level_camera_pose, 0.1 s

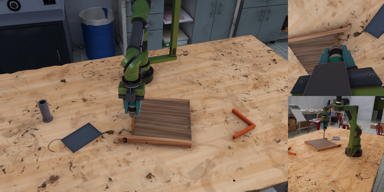R -44 690 751, 0 100 0, -99 0 11, 35. Camera 857, 0 64 77, 100 0 0
R489673438500600500401500511035

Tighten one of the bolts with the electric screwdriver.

R489673438500600500401500511001
